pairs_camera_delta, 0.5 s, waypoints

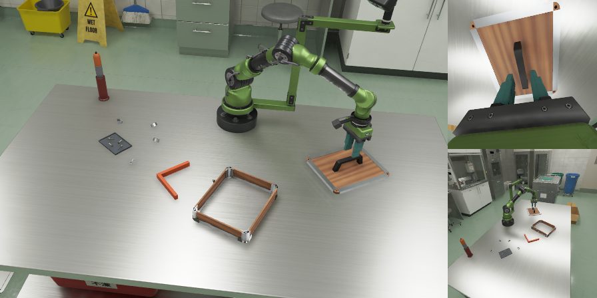R 463 4 1582, -2 77 64, -41 -59 69, 34. Camera 1092, 3 -77 -64

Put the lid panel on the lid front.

position x=-1 y=+31 z=+26 rotation rx=+0.1 ry=+0.0 rz=-0.2 grip=+1
